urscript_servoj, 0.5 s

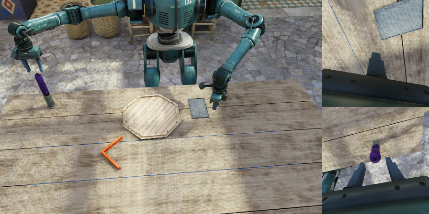R joints 73 82 -55 49 -103 100 -35, 346 -723 269, 4 -1 -100, -1 -100 1, 50. L joints 96 26 -120 77 -78 65 -73, 537 161 114, 0 0 -100, -87 50 0, 0. Torso joints 409. Base. Camera 1358 -194 1064, -66 6 -75, 9 100 0
servoj([1.2790, 1.4341, -0.9609, 0.8492, -1.7956, 1.7445, -0.6131]) # right
rq_move(138) # right
servoj([1.6721, 0.4542, -2.0886, 1.3457, -1.3607, 1.1342, -1.2783]) # left
rq_move(255) # left
set_torso([0.409])
set_base([0.000, 0.000, 0.0000])

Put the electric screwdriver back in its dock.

servoj([1.2960, 1.4275, -0.9548, 0.8415, -1.8133, 1.7601, -0.6192]) # right
rq_move(162) # left
